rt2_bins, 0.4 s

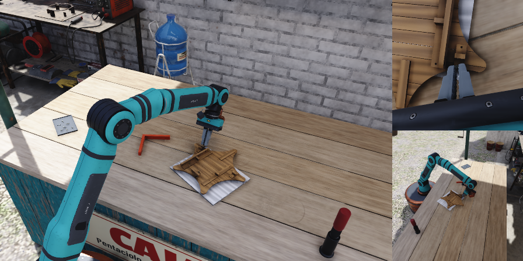R 780 -259 806, -42 4 -90, 8 100 0, 6. Base. Camera -267 -667 1732, 73 32 -61, 41 -91 2

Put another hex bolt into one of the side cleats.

0 129 129 124 128 128 128 255 128 128 128
